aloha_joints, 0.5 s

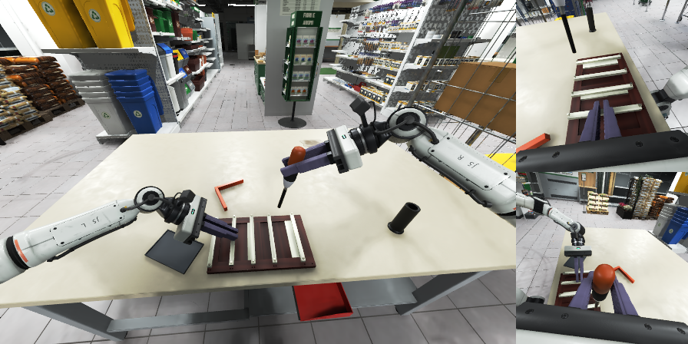R joints 63 53 -50 99 -67 62 -40, 527 -110 254, 22 83 -51, 96 -27 -1, 35. L joints 60 45 -77 92 -69 51 -63, 471 51 38, 0 -75 -66, -100 0 0, 8. Torso joints 307. Base. Head -4 38. Camera 156 -6 529, 79 -5 -61, -7 -100 0
[1.047, 0.785, -1.353, 1.606, -1.204, 0.886, -1.091, 0.06, 1.096, 0.930, -0.870, 1.720, -1.175, 1.080, -0.702, 0.28, 0.307, 0.000, 0.000, 0.000, -0.068, 0.662]

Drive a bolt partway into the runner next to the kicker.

[1.040, 0.780, -1.363, 1.597, -1.215, 0.884, -1.091, 0.07, 1.118, 0.657, -0.978, 1.631, -1.302, 0.964, -0.675, 0.00, 0.310, 0.000, 0.000, 0.000, -0.069, 0.662]
